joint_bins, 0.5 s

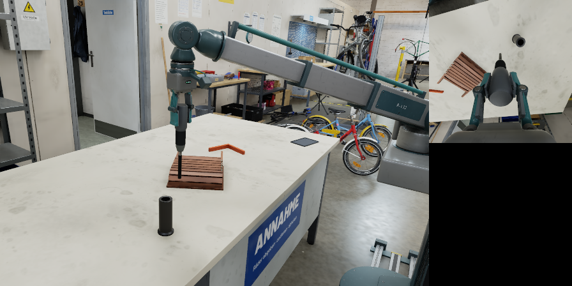R joints -51 105 244 244 -4 -104 59, 638 705 322, 5 -3 -100, 16 99 -3, 36. Torso joints 580. Base. Camera 84 1383 540, 51 -80 -31, -83 -55 4

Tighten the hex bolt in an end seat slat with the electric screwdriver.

146 132 101 101 111 125 129 71 128 128 128 128
